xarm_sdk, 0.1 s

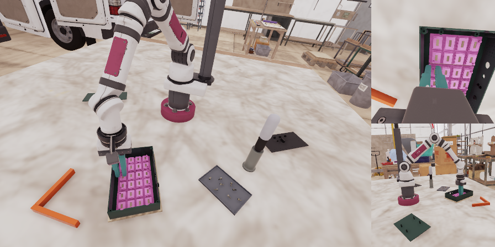R 421 -69 792, 3 1 -100, -43 90 0, 8. Camera 697 155 1258, -78 -12 -62, -23 97 10
arm.set_servo_cartesian([421.3, -68.8, 792.0, -179.9, 2.0, -154.4])
arm.set_gripper_position(88)

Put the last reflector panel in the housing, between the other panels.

arm.set_servo_cartesian([421.5, -69.0, 792.0, -180.0, 2.0, -154.4])
arm.set_gripper_position(176)
